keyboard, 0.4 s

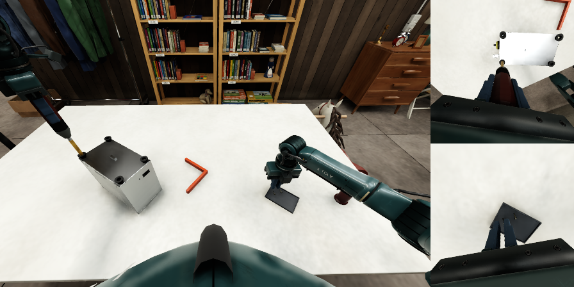R 238 568 365, 0 100 0, 100 0 7, 9. L -456 261 390, -1 100 0, 74 1 -67, 34. Base. Camera 617, 0 69 73, 100 0 0

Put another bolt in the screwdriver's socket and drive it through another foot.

L> r20 w1 x34
